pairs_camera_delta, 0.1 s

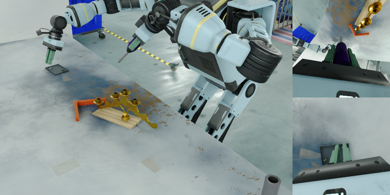R -508 -187 1656, -29 94 16, -74 -33 59, 11. L -36 -192 1128, -48 35 81, -52 62 -58, 36. Base. Camera 1442, 1 -88 -48

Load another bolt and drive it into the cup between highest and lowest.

R: position x=+0 y=+8 z=+5 rotation rx=+0.0 ry=+0.4 rz=+0.2 | L: position x=+0 y=-1 z=+0 rotation rx=+0.1 ry=+0.0 rz=+0.1 grip=-36
